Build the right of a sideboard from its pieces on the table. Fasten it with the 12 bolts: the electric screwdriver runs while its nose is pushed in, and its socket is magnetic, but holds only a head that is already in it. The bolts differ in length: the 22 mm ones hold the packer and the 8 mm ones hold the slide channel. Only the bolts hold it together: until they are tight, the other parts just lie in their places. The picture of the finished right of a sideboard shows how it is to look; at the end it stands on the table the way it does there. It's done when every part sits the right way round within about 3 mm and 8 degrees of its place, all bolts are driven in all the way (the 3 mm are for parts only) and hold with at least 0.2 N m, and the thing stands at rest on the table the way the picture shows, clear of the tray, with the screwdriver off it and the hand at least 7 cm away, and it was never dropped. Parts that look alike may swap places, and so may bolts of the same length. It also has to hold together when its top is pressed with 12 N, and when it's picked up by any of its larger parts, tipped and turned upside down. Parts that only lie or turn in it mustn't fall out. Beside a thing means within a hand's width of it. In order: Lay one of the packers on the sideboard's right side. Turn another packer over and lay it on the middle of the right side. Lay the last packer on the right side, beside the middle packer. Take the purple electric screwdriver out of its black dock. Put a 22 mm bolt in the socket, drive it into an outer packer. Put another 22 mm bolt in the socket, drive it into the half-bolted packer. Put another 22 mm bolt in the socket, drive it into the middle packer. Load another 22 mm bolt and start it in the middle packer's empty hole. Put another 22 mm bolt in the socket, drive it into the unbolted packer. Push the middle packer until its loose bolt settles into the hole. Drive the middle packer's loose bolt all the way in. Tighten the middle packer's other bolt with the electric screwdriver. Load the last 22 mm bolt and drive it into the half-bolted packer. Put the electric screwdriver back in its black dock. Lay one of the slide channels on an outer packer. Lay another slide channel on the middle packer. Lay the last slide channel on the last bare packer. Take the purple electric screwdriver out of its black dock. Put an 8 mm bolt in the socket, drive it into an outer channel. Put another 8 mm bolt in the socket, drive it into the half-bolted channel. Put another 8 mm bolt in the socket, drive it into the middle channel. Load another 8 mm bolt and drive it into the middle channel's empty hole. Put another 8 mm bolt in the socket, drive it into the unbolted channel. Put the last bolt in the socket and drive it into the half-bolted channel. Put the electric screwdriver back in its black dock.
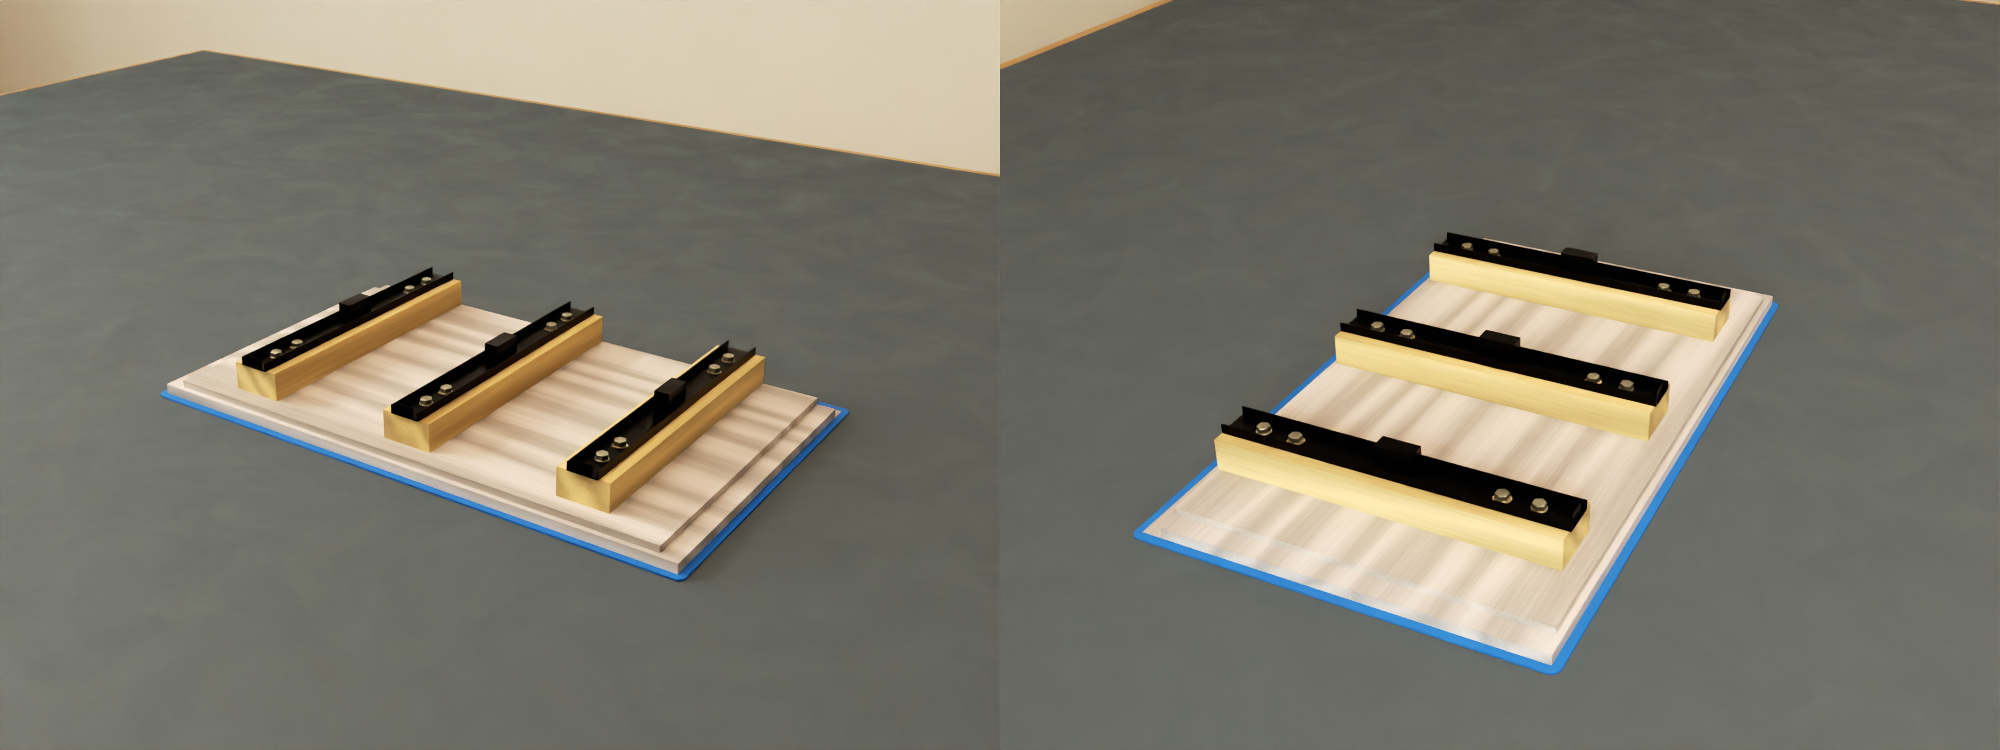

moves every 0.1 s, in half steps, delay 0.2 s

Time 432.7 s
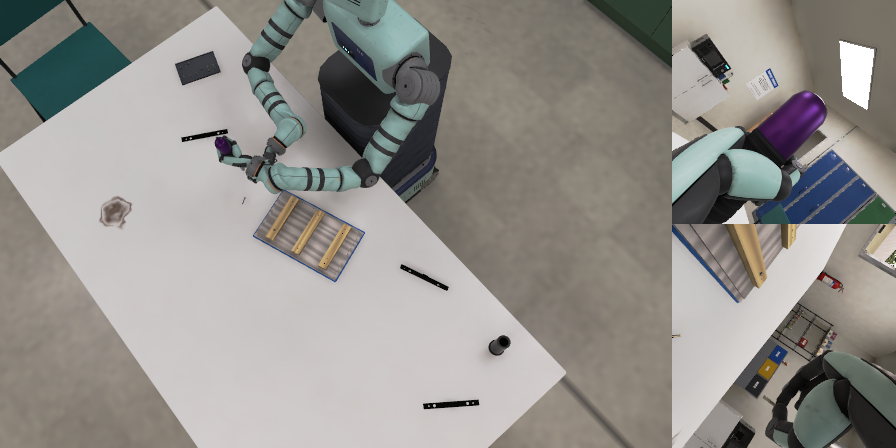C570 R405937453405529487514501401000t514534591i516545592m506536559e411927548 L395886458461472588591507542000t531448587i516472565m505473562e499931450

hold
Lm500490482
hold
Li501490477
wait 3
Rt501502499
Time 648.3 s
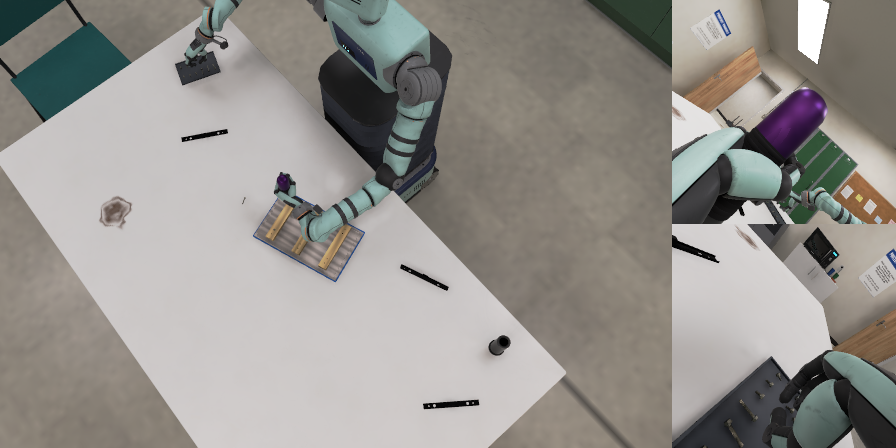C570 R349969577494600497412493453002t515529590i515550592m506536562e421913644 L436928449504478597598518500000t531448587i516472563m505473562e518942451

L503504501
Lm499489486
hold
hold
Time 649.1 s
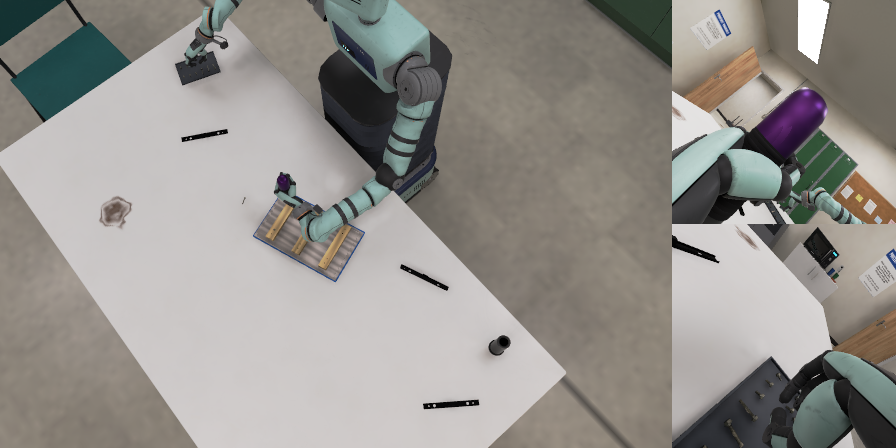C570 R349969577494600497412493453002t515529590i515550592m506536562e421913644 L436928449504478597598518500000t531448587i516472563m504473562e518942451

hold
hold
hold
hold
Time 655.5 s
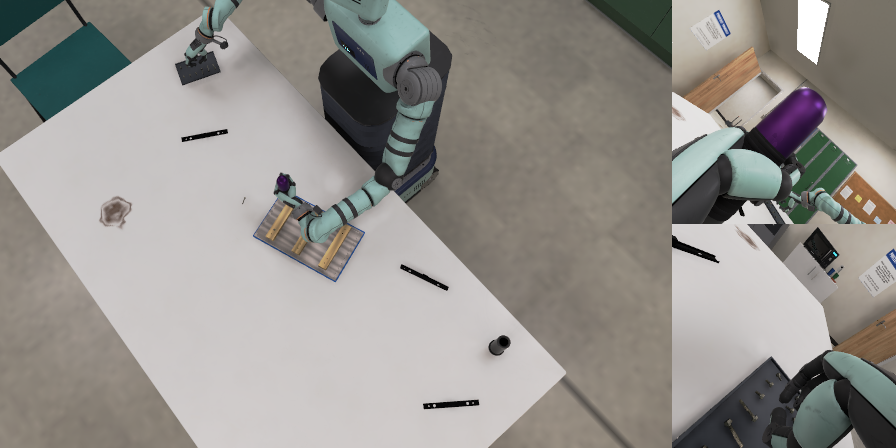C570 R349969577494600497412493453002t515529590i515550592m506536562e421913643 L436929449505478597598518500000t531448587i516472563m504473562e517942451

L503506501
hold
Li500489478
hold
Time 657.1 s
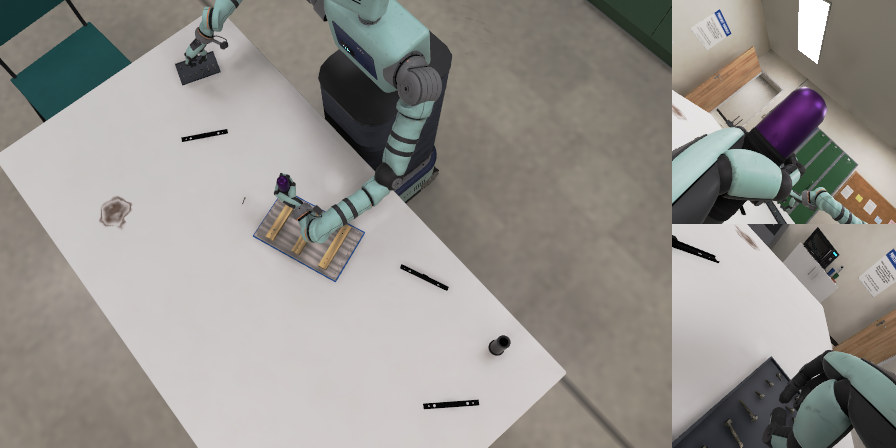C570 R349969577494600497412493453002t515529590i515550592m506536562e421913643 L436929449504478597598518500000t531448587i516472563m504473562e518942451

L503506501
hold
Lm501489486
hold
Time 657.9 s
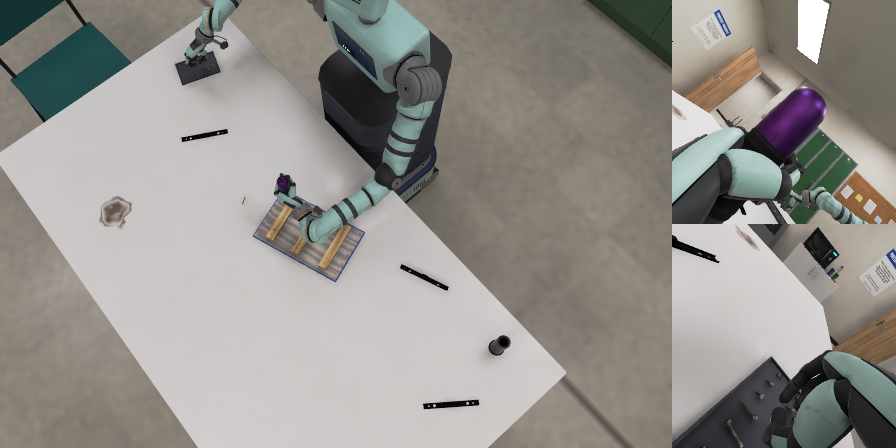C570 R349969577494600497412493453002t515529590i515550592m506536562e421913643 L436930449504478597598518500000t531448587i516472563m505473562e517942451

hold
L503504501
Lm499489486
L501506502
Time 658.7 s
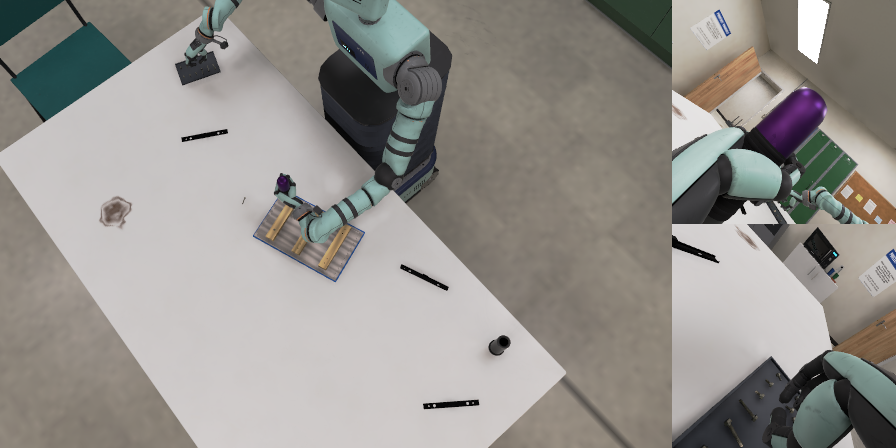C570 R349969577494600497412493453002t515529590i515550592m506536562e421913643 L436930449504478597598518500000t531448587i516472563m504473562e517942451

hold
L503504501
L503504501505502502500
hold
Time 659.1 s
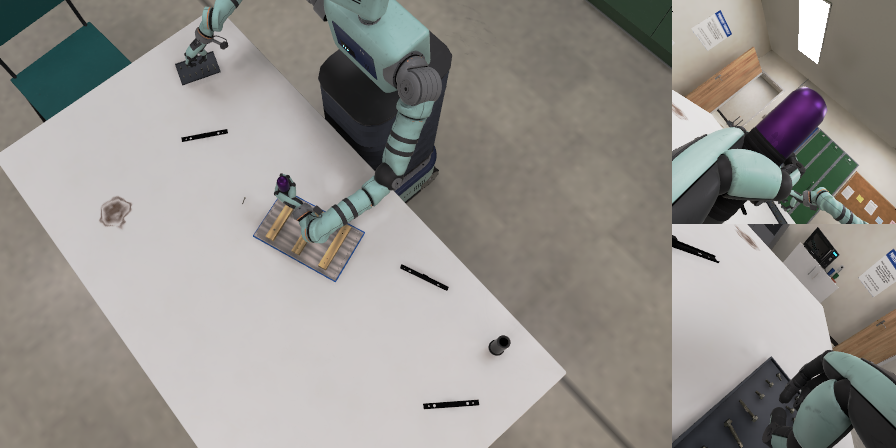C570 R349969577494600497412493453002t515529590i515550592m506536562e421913643 L436930449504478597598518500000t531448587i516472563m504473562e518942451

Lm500489485
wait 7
Lm501489486
hold
hold
hold
hold
hold
Lm500489486
hold
hold
Lm499489486
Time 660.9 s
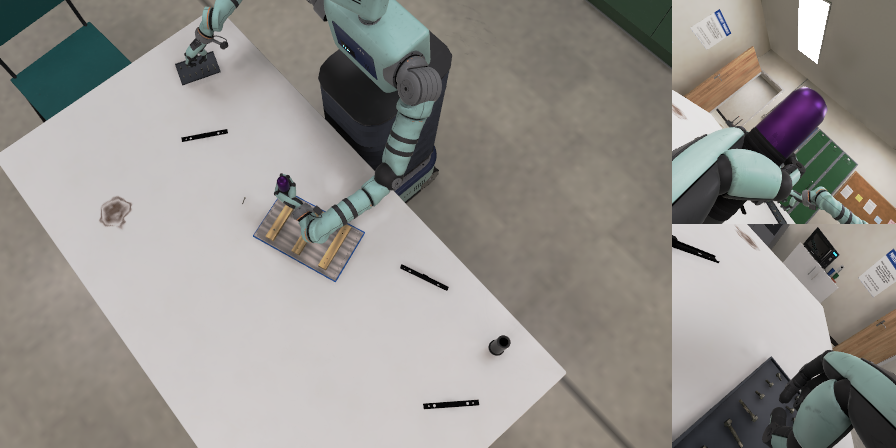C570 R349969577494600497412493453002t515529590i515550592m506536562e421913643 L436930449504478597598518500000t531448587i516472563m505473562e517942451

hold
hold
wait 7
Lm500489486
hold
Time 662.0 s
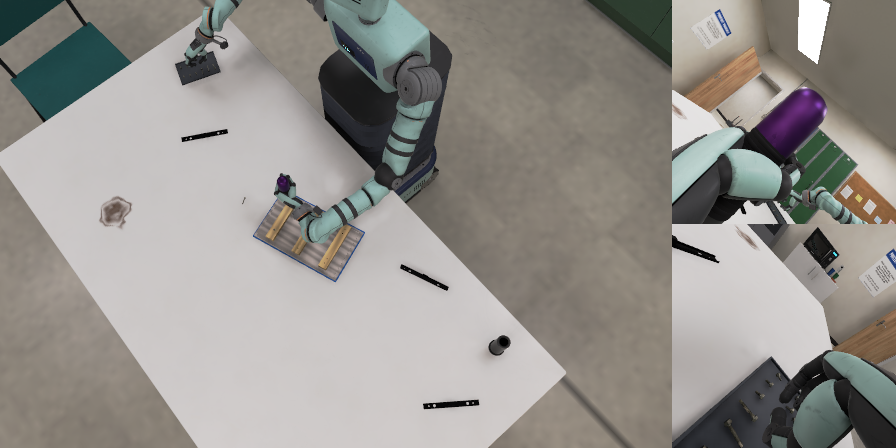C570 R349969577494600497412493453002t515529590i515550592m506536562e421913643 L436930449505478597598518500000t531448587i516472563m505473562e517942451

hold
hold
hold
hold
hold
hold
hold
Lm501489486
hold
hold
hold
hold
Lm500489486
hold
hold
hold
Lm499489486
hold
hold
hold
hold
hold
hold
Lm500489486
hold
hold
hold
hold
hold
hold
hold
hold
hold
hold
hold
Lm501489486
hold
hold
hold
Lm500489486
hold
hold
hold
hold
hold
Lm499489486
hold
hold
hold
hold
hold
hold
Lm500489486
hold
hold
hold
hold
hold
hold
hold
hold
hold
hold
hold
Lm501489486
hold
hold
Lm500489486
hold
hold
hold
hold
hold
hold
hold
hold
Lm499489486
hold
hold
hold
hold
Lm500489486
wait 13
Lm501489486
hold
hold
Lm500489486
hold
hold
hold
hold
hold
hold
hold
hold
Lm499489486
hold
hold
hold
Lm500489486
hold
hold
hold
hold
hold
hold
hold
hold
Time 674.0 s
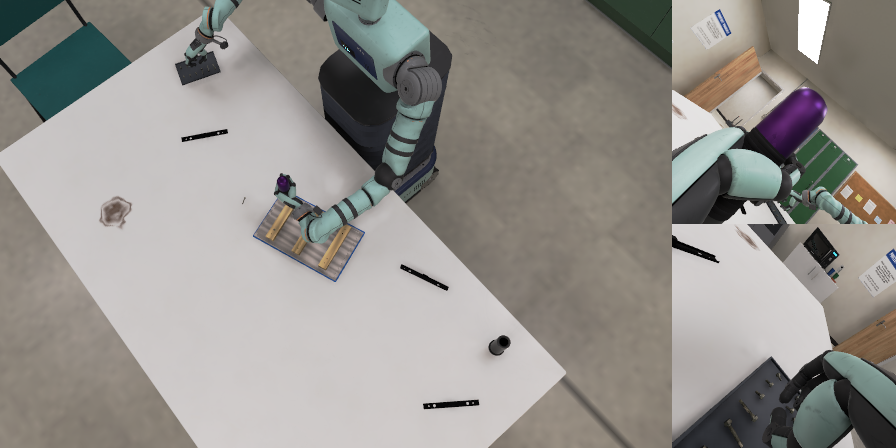C570 R349969577494600497412493453002t515529590i515550592m506536562e421913643 L436930449504478597598518500000t531448587i516472563m504473562e517942451

hold
hold
hold
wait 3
Lm501489486
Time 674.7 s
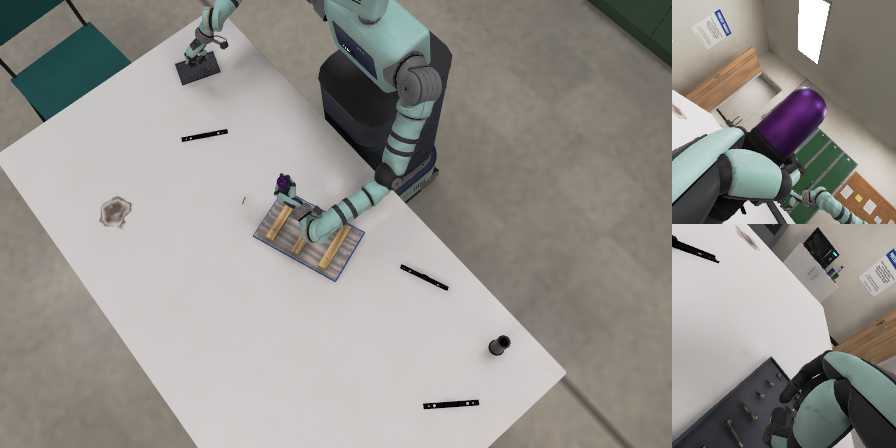C570 R349969577494600497412493453002t515529590i515550592m506536562e421913643 L436930449505478597598518500000t531448587i516472563m505473562e517942451

hold
hold
Lm500489486
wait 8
Lm499489486
hold
hold
hold
Lm500489486
hold
hold
hold
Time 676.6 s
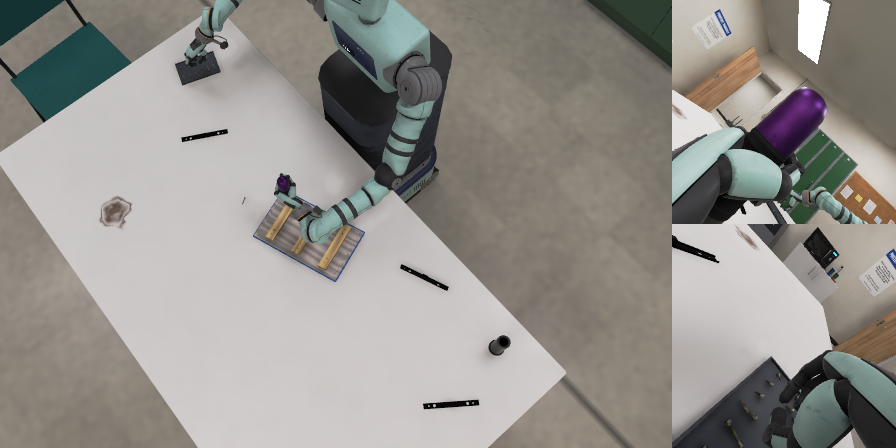C570 R349969577494600497412493453002t515529590i515550592m506536562e421913643 L436930449504478597598518500000t531448587i516472563m504473562e517942451

hold
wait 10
Lm501489486
hold
hold
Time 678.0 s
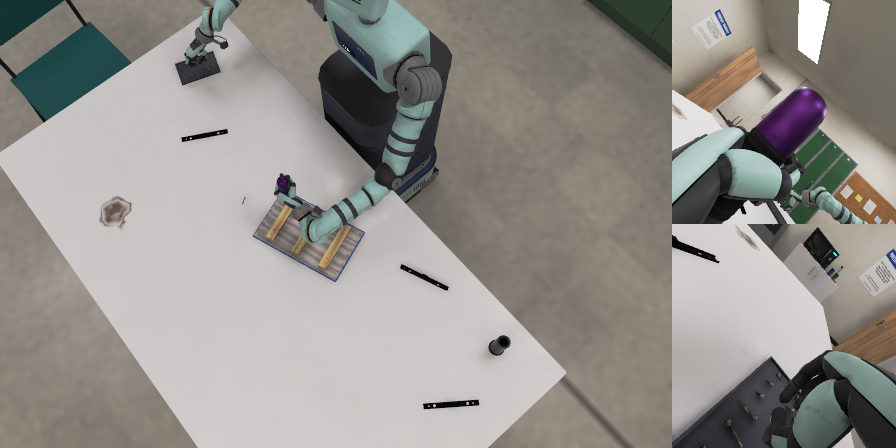C570 R349969577494600497412493453002t515529590i515550592m506536562e421913643 L436930449504478597598518500000t531448587i516472563m504473562e517942451

Lm500489486
hold
hold
hold
hold
hold
hold
hold
hold
Lm499489486
hold
hold
hold
hold
Lm500489486
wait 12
Lm501489486
hold
hold
Lm500489486
hold
hold
hold
hold
hold
hold
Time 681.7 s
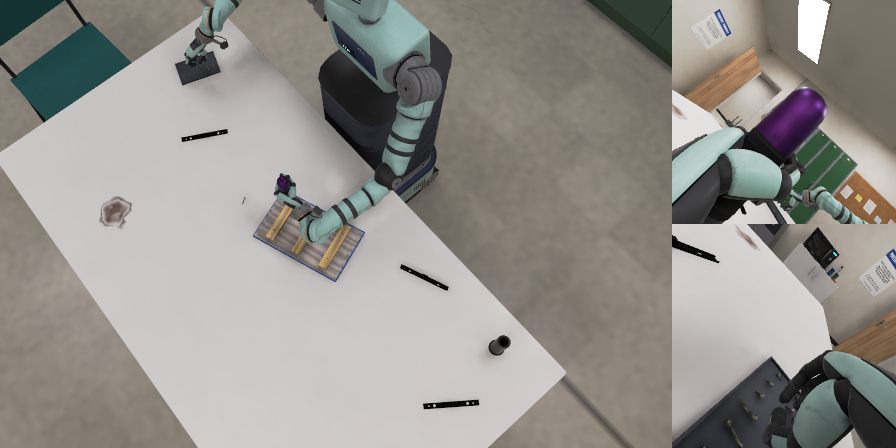C570 R349969577494600497412493453002t515529590i515550592m506536562e421913643 L436930449505478597598518500000t531448587i516472563m504473562e517942451

hold
hold
Lm499489486
hold
hold
hold
Lm500489486
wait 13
R502498499
R508510493 Lm501489486
R514522488
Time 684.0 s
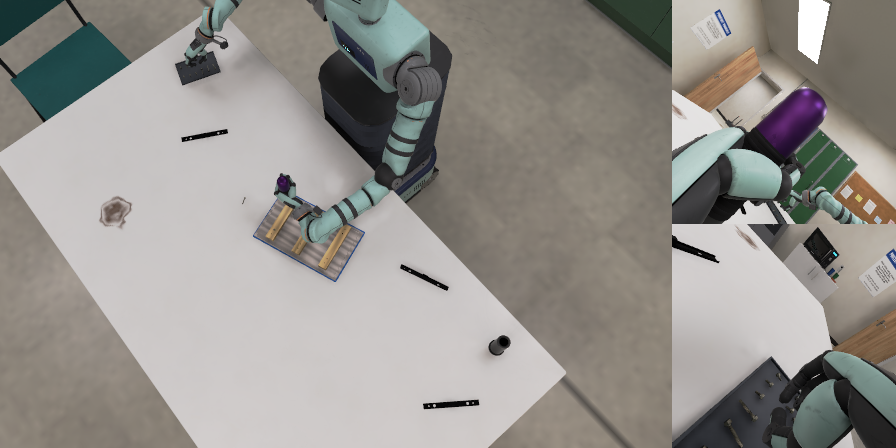C570 R349969577494600497412493453002t515529590i515550592m506536562e421913643 L436930449505478597598518500000t531448587i516472563m504473562e517942451

R512524489
R508522491500498500500 Lm500489486
R506518494
R503514498500500500500
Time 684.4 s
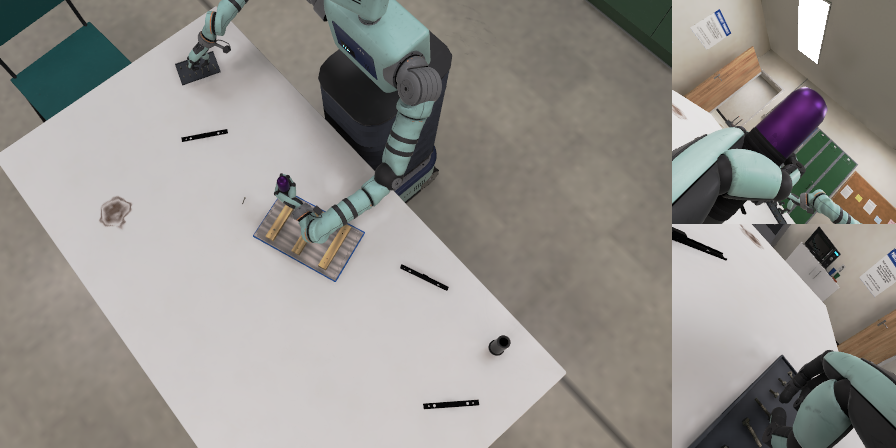C570 R351974575494600497412493453002t515529590i515550592m506536562e422918642 L436930449505478597598518500000t531448587i516472563m505473562e517942451

R502508499
hold
hold
Rt500501501i500498500
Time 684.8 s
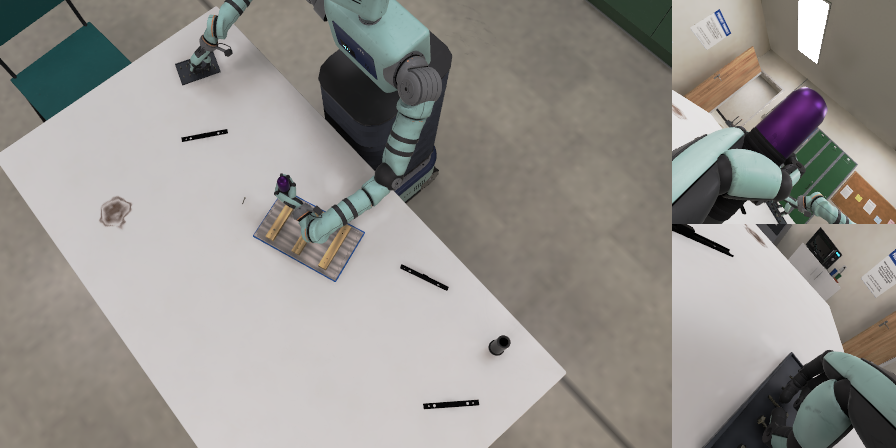C570 R351977575493600497412493452001t515529590i515550592m506536562e422919641 L436930449505478597598518500000t531448587i516472563m505473562e517942451

Rt500504500i501495500
Rt500504500
Rt500504500i501495500
Rt500503500i500496499 Lm499489486
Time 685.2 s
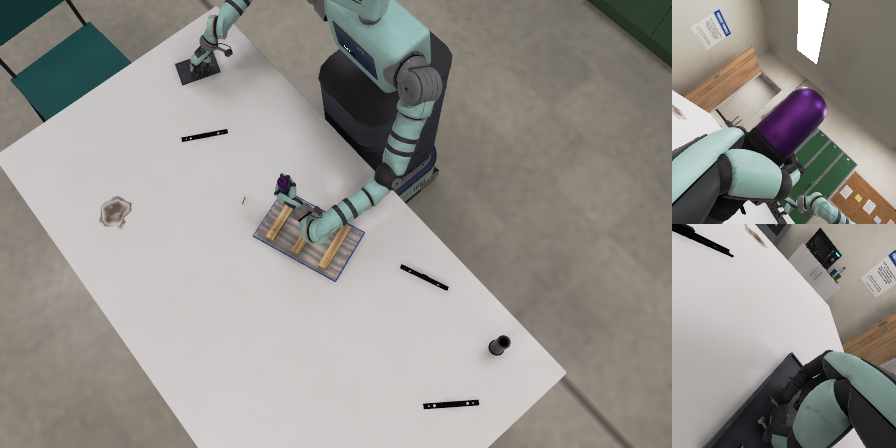C570 R351977575493600497412493452000t515531590i516548592m506536562e422919641 L436930449505478597598518500000t531448587i516472563m505473562e517942451

Rt500498500i499500500
Rt500500499i500498499
R502500499t501501498m500500498
Rt501503499i501497499m500500497
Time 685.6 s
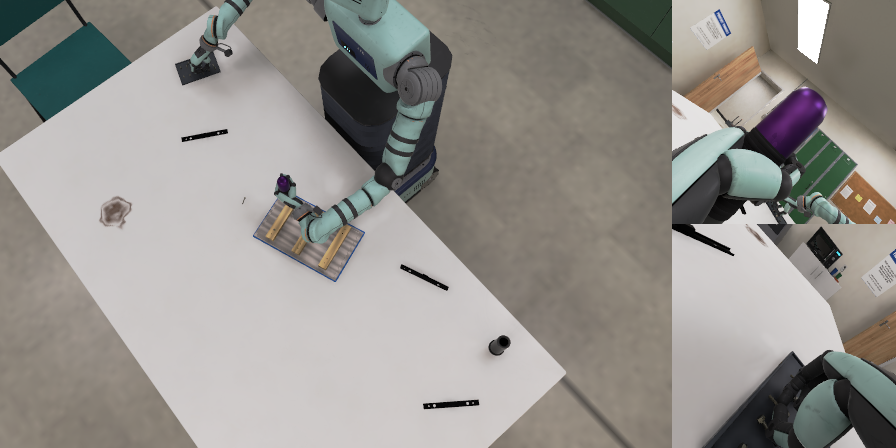C570 R351977575494600497412493452000t514533590i516545592m506536562e422919641 L436930449505478597598518500000t531448587i516472563m504473562e517942451

Lm500489486
Rt500502500m500500497
Ri500498499m500500497
hold
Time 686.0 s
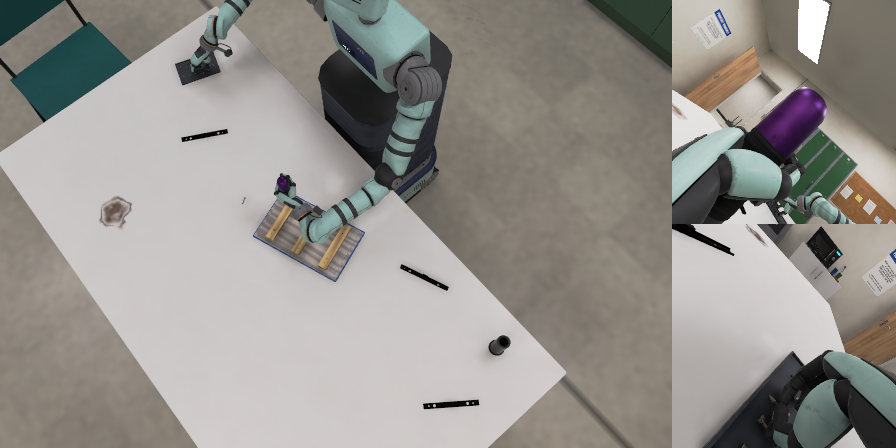C570 R351977575494600497412493452000t515533590i516544591m506536559e422919641 L436930449505478597598518500000t531448587i516472563m504473562e517942451

hold
Rm500501499
hold
hold
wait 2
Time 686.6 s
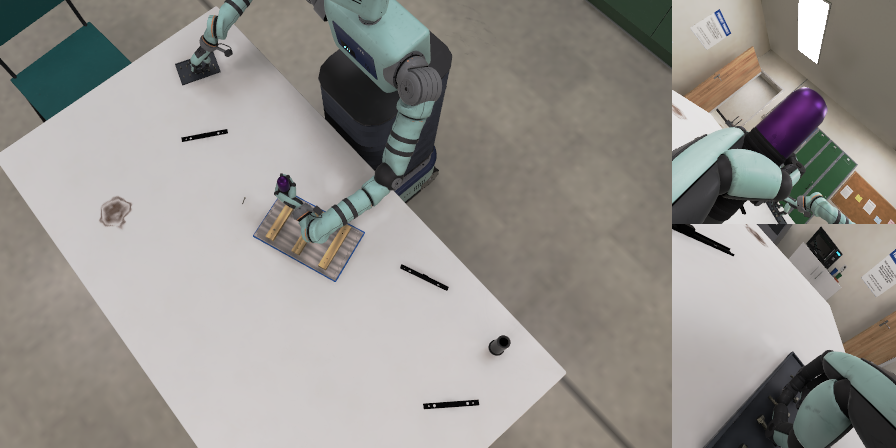C570 R351977575494600497412493452000t515533590i516544591m506537556e422919641 L436930449505478597598518500000t531448587i516472563m505473562e517942451

hold
hold
hold
Lm501489486
hold
hold
Lm500489486
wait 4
R501496502502500499500
R503490501503500498500t500501500i500499500 L503502501
R511478480514496501500m500499501 L503500501
R523468455525488504500 L503498501503500501500e492504509
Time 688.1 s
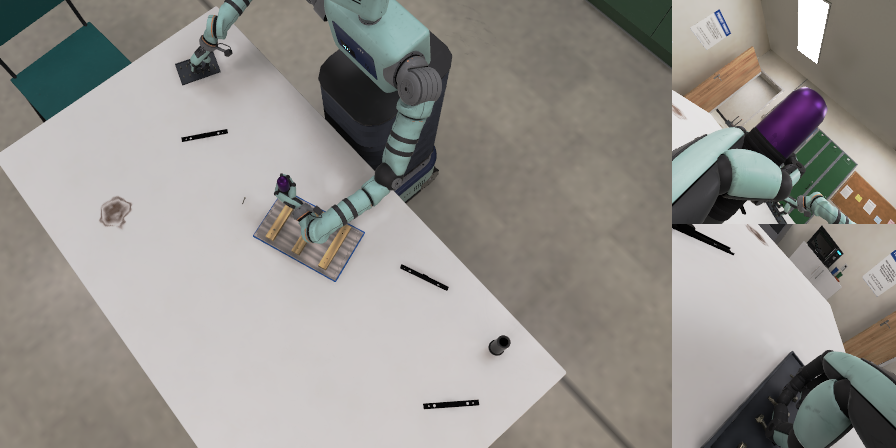C570 R351976575495600498412494452000t515533590i516544591m506537556e422918641 L436930449505478597598518500000t531448587i516472563m505473562e517942451

R537464431528482509500m500500502 L503496501
R548468415524476514500 L503494501m499489486
R552470409522472518500 L503490501e490504510
R551472407522472518500 L501482502
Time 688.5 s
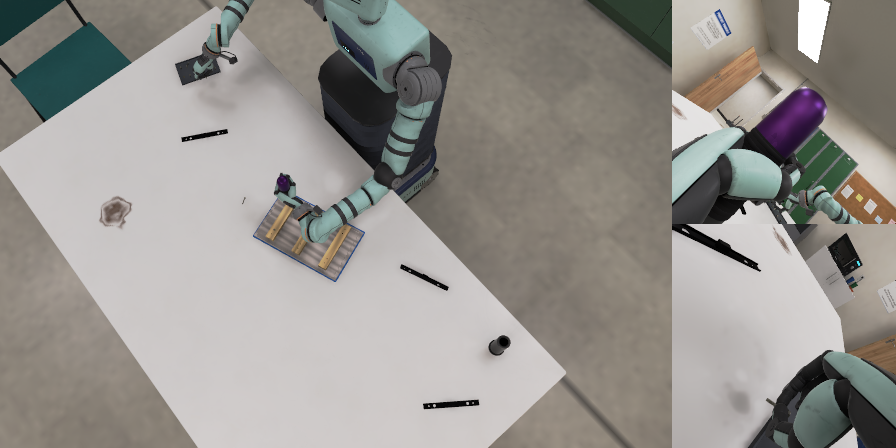C570 R358970561486598516420499441000t515533590i516544592m506537558e416920635 L436929449504478597598518500000t531448587i516472563m505473562e517943452

R551472407520472519500 L499470503m500489486e485502511
R551472407516472521500 L498462504e482500513
R550474410514472520500i500499499 L495456503
R550476410510474522500 L488450502
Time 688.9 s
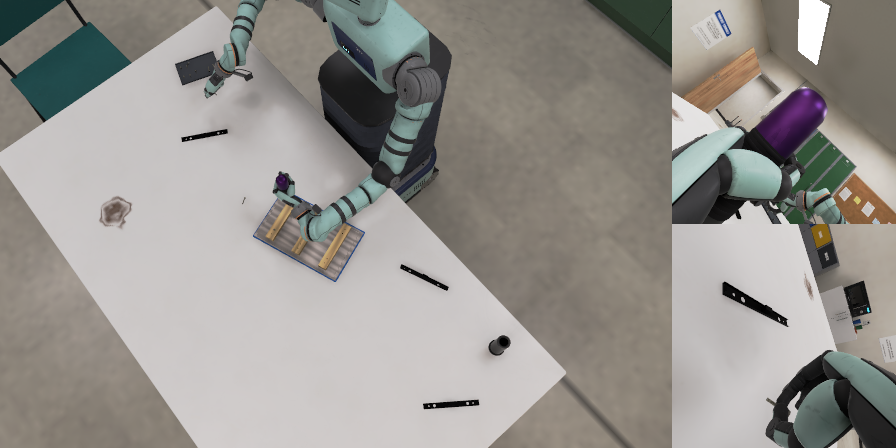C570 R368964540467591526435498424000t515534590i516544592m506537558e410928620 L435924449505477597598518500000t531448587i516472563m504473562e515944455

R553474410509474525500m500500501 L468448500499500498500
R555472411508472526500 L449444499
R554476412508472526500 L439444502498500497500
R551478416508474526500e491512423 L436444509m501489486
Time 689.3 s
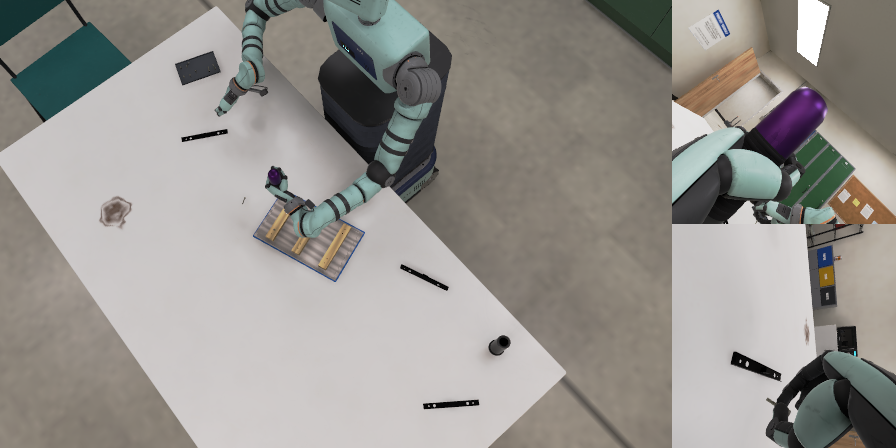C570 R378959523448582525450495414000t515534590i516543591m506537558e409934608 L430915449505476597598517499000t531448587i516472563m504473562e511941454

R551478416507474524500 L439444514498498497500
R552476413505472525500 L443444516497498495500
R552476413506472527500 L451444523497498495500
R552478413508472526500e494486421 L460446534497498495500
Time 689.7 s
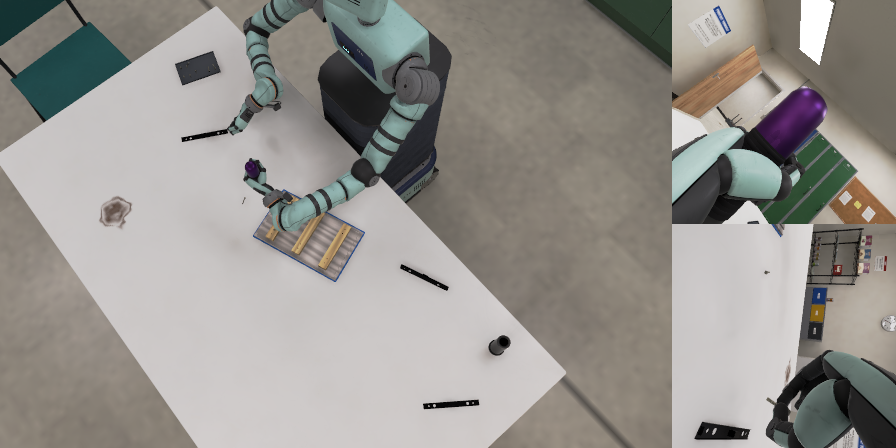C570 R390954500427567515473492404000t515534590i516543591m506537559e408938586 L414902451505477597599514498000t531448587i516472563m505473562e497930450

R550478414508472526500 L468448546497498495500
R549478417508472526500 L473450554
R551476416507472524500e498470423 L482456561497498495500
R549476417507472524500 L488460564497498495500m500489486
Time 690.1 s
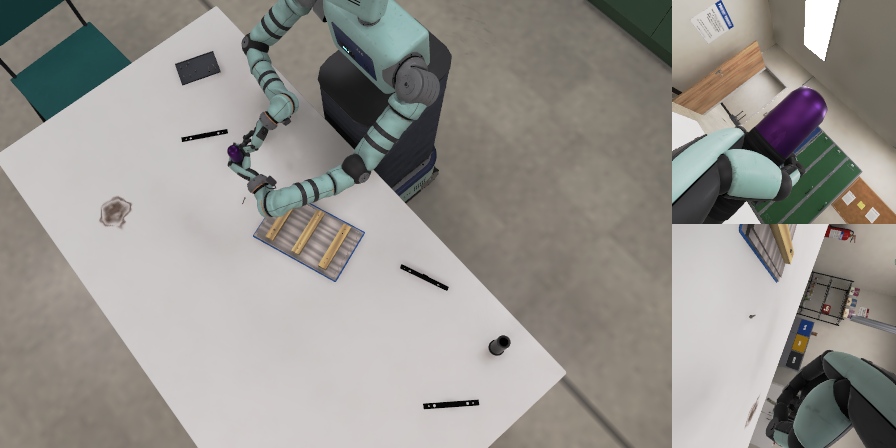C570 R400949480413549502495495400000t515534590i516543591m506537559e408935568 L406891460504478597599511499000t531448587i516472563m505473562e491926452

R541480431505476520500 L494464559498498497500
R530484451503484514500 L499470547e500502500
R516488472502490508500 L501482530497500499500
hold
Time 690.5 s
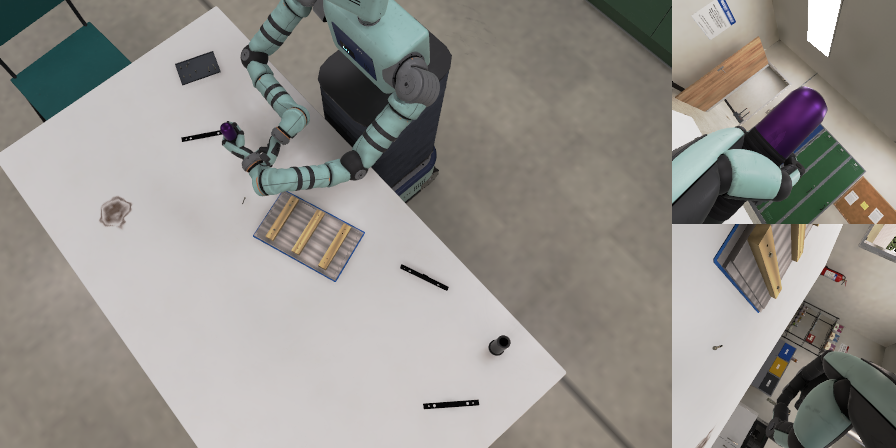C570 R409944464407535489512500401000t515534590i516543591m506537559e409929554 L403884472502478598600508499000t531448587i516472563m505473562e491927454

hold
hold
hold
hold
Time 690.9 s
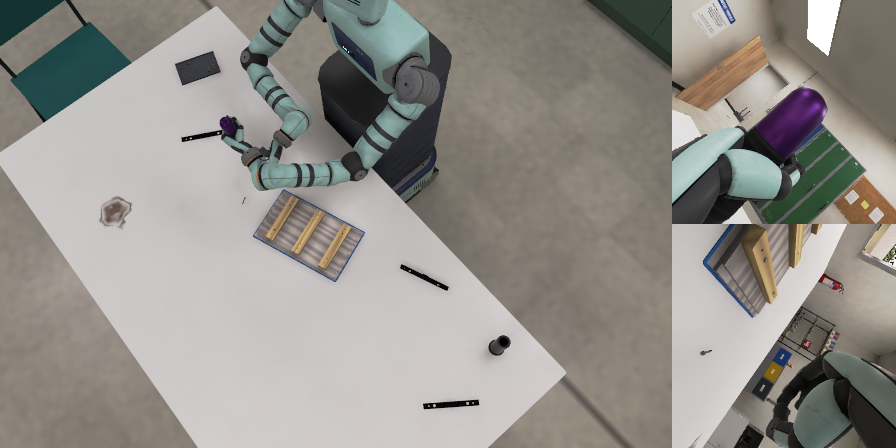C570 R409944462407534487514500401000t515534590i516543591m506537559e409929553 L403884473502479598600507499000t531448587i516472563m505473562e491927454

hold
hold
Lm499489486
hold
hold
hold
Li502490478m500489486
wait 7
Lm501489486
hold
hold
Li501490478
hold
hold
hold
Lm500489486
hold
hold
Lm499489485
hold
hold
hold
hold
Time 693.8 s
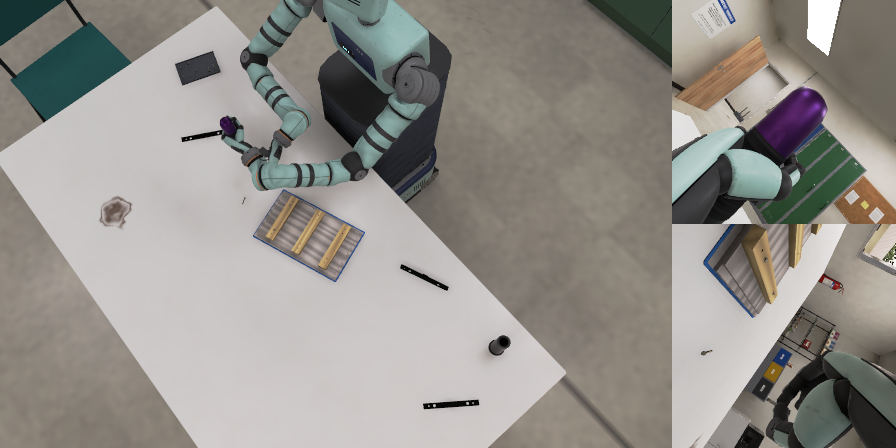C570 R409944462407534487514500401000t515534590i516543591m506537559e409929554 L403884473502479598600507499000t531448587i516472563m505473562e491927454

hold
hold
hold
hold
Lm500489486
hold
hold
hold
hold
hold
hold
Lm501489486
hold
hold
hold
hold
hold
Lm500489486
hold
hold
Lm499489486
hold
hold
Li501489478
hold
hold
hold
hold
hold
Lm500489486
hold
hold
Lm501489486
hold
hold
hold
hold
hold
hold
hold
Lm500489485
hold
hold
Lm499489486
hold
hold
hold
hold
hold
hold
hold
Lm500489486
hold
hold
Lm501489486
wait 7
Lm500489485
hold
hold
hold
Lm499489486
hold
hold
hold
Li502490478
hold
hold
Lm500489486
hold
L504498502
L510518497502508499500
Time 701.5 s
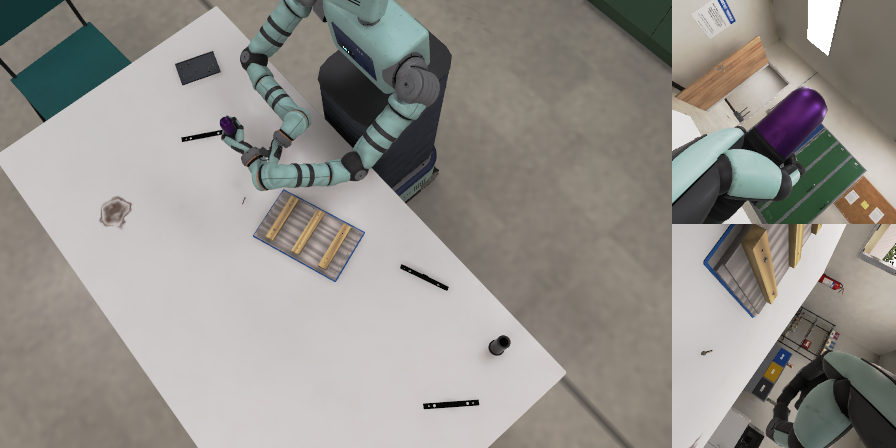C570 R409944462407534487514500401000t515534590i516543591m506537559e409929554 L403884473502479598600507499000t531448587i516472563m504473562e491927454

L517542493503516498500m501489486
L516548491504516500500
L515542494503514501500
L511532499500510500500
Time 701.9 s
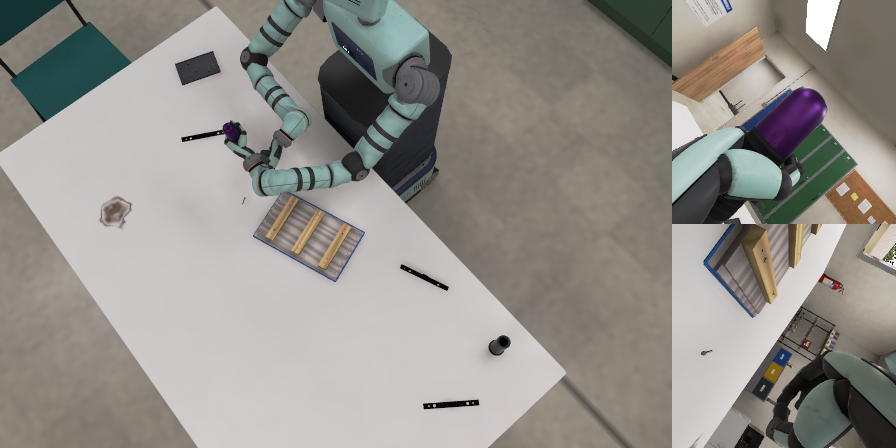C570 R409944462407534487514500401000t515534590i516543591m506537559e409929554 L406892471511476596599507491000t531448587i517472563m505473562e492929455

L505520502
L504508502i501490478
Lm500489486
R503496501 L502496503
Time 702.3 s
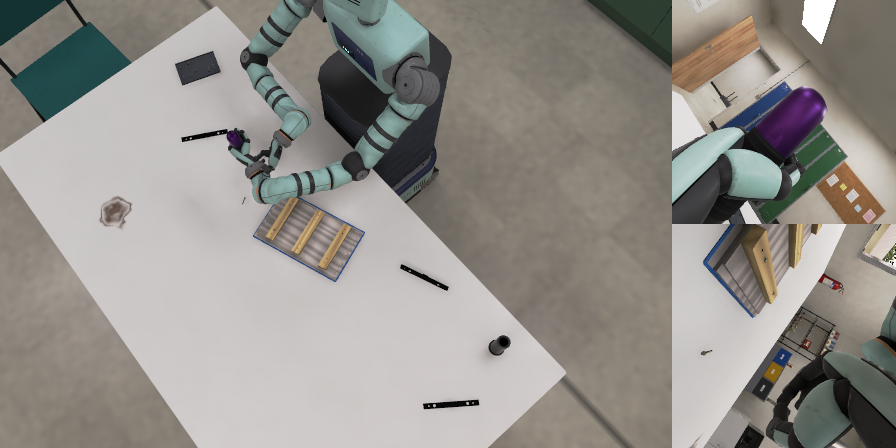C570 R409944462407534487514500401000t515534590i516543591m506537559e409929554 L407898471515475596599507487000t531448587i517472563m505473562e492930455

hold
Lm499489486
hold
hold
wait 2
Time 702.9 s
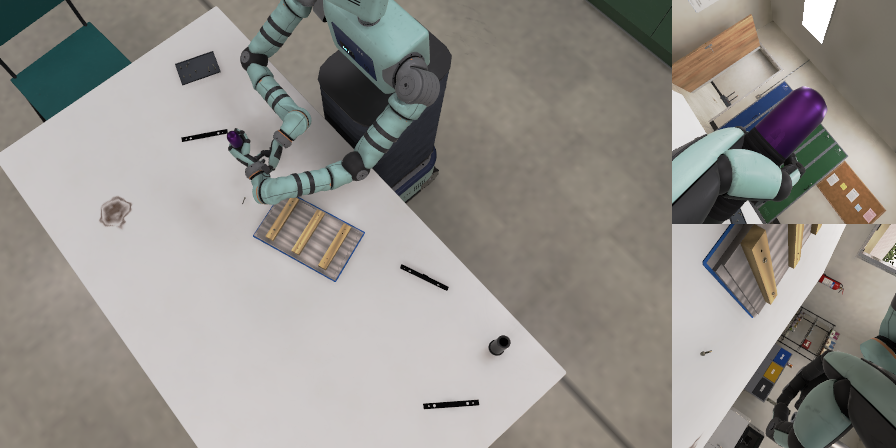C570 R409944462407534487514500401000t515534590i516543591m506537559e409929553 L407898471515475596599507487000t531448587i516472563m505473562e492930455

hold
hold
hold
hold
Lm500489486
hold
hold
hold
Li501489478
hold
Lm501489486
hold
hold
hold
hold
hold
Lm500489486
hold
hold
hold
Lm499489486
hold
hold
hold
hold
hold
hold
Lm500489486
hold
hold
hold
Lm501489486
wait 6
Lm500489486
hold
hold
hold
L504500502
L504506502m499489486
hold
L502498503
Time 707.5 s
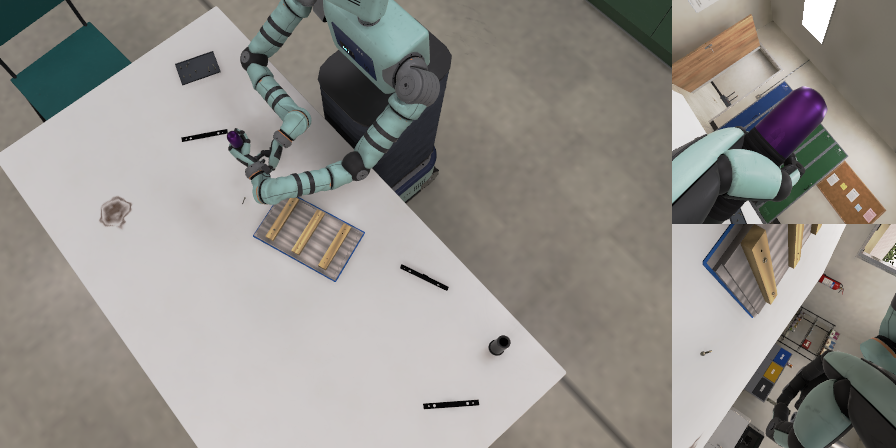C570 R409944462407534487514500401000t515534590i516543591m506537559e409929553 L407899471515475596599507487000t531448587i516472563m505473562e492930456

hold
hold
hold
hold
Lm500489486
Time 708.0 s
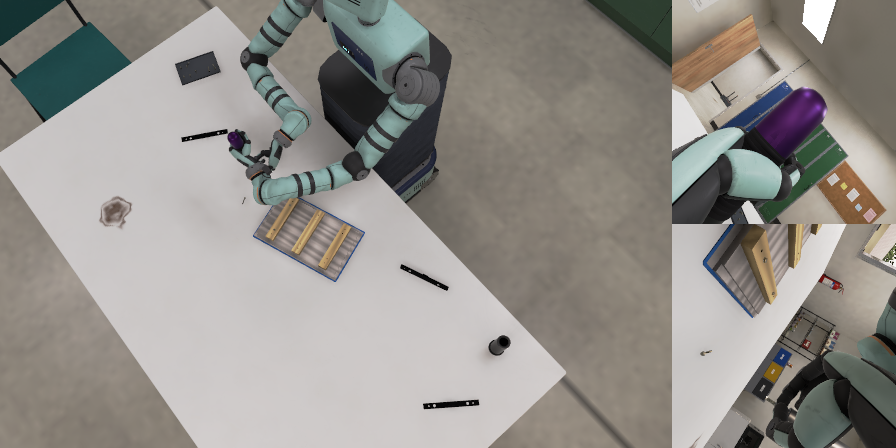C570 R409944462407534487514500401000t515534590i516543591m506537559e409929553 L407900471515475596599507487000t531448587i516472563m504473562e492930456

hold
hold
hold
Lm501489486
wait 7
Lm500489486
hold
hold
hold
Lm499489486
hold
hold
hold
hold
hold
hold
Lm500489486
hold
hold
hold
Lm501489486
hold
L502498503
L500502504
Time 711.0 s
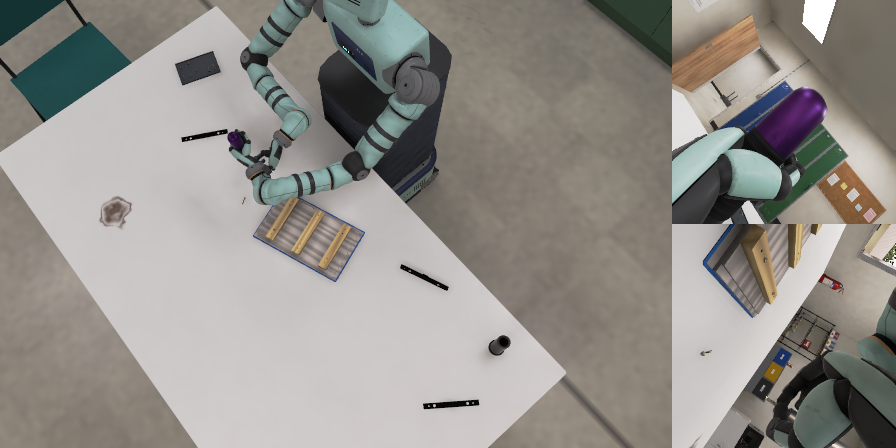C570 R409944462407534487514500401000t515534590i516543591m506537559e409929553 L407900471515475596599507487000t531448587i516472563m505473562e492930456

hold
L503498501
L503498501
hold
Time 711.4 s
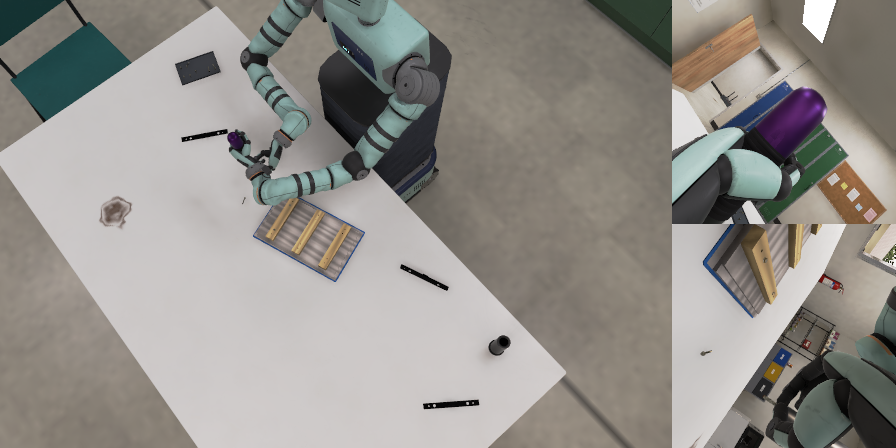C570 R409944462407534487514500401000t515534590i516544591m506537559e409929553 L407900471515475596599507487000t531448587i516472563m505473562e492930456

R501498502 Lm500489486
hold
hold
Lm499489486
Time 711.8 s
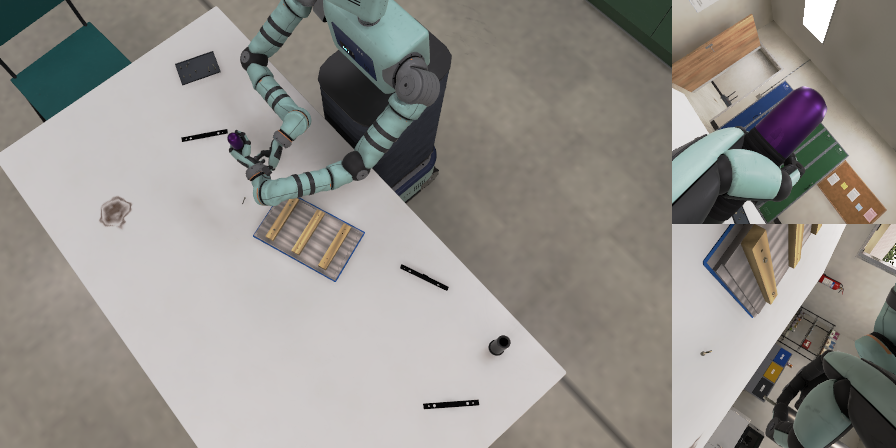C570 R409944462407534487514500401000t515534590i516544591m506537559e409929553 L407901471515475596599507487000t531448587i516472563m505473562e492930456

hold
hold
Ri500498499
hold
hold
hold
Lm500489486
hold
hold
hold
hold
Lm501489486
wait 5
Li502490478
Lm500489486
hold
hold
hold
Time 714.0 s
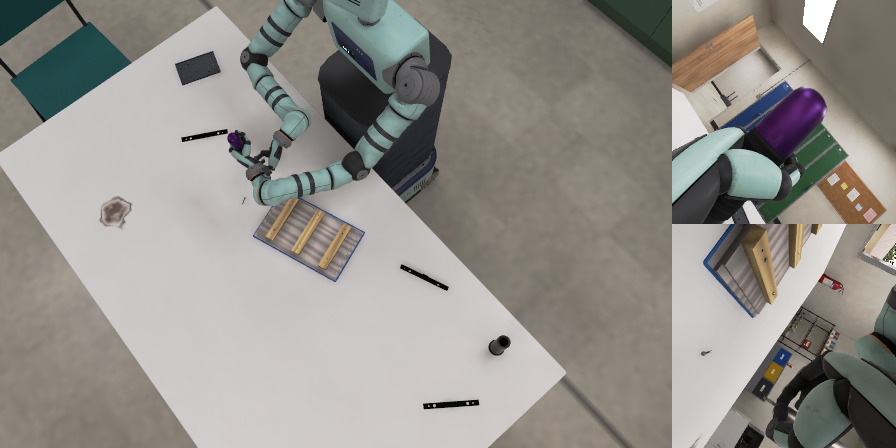C570 R409944462407534487514500401000t515533590i516544591m506537559e409929553 L407901471515475596599507487000t531448587i517472563m505473562e492930456

Lm499489486
hold
Ri500499500
Ri500499500
Rt500499500i500501500
Rt500498500i500502500
Rt500497500i500503500 Li501490479
Rt500496500i499504500
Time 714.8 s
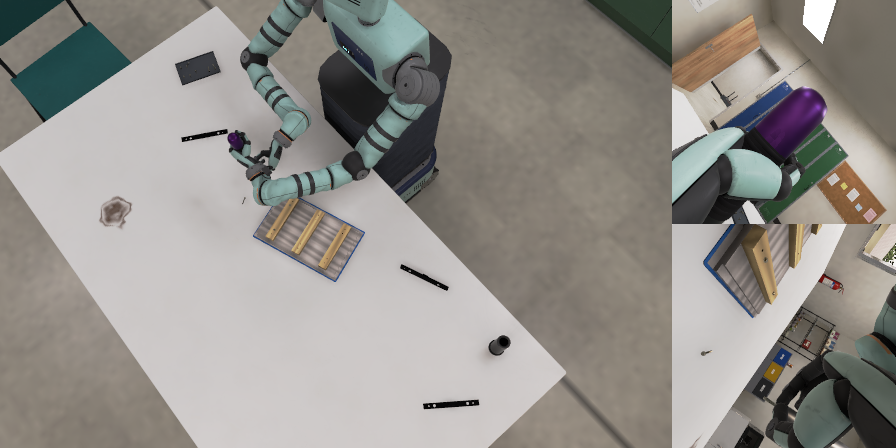C570 R409944462407534487514500401000t515533590i516544592m506537559e409929553 L407901471515475596599507487000t531448587i517472563m504473562e492930456

Ri499505500m500500502
hold
Rm499500503 Lm500489486
hold
